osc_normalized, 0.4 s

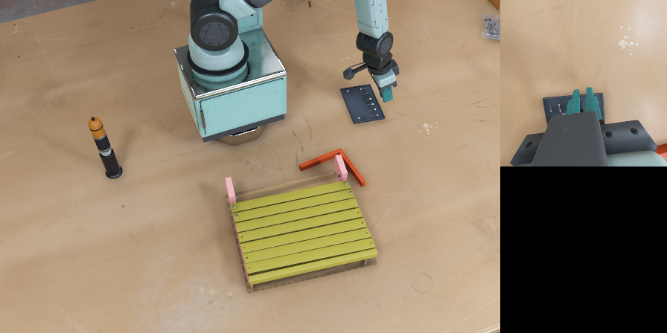R 117 431 58, 3 29 -96, 100 -8 0, 12. Camera 1105 -281 1219, -60 17 -78, 33 94 -5

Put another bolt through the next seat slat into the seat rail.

[0.002, -0.116, -0.134, 0.225, -0.013, -0.025, 0.74]
